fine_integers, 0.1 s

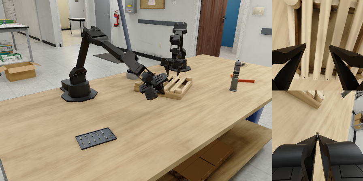R 535 -233 105, 11 70 -70, 70 45 56, 2. L 366 32 106, 7 -11 -99, -90 -44 -1, 53. Camera 1199 -961 512, -71 59 -37, 64 77 0
53528,-23265,10531,-10933,-25051,-11026,167,36605,3197,10608,26079,-16353,1789,5313

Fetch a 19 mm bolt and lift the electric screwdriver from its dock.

53519,-23269,10530,-10933,-25051,-11023,0,38239,4148,11009,26040,-15229,3444,6066
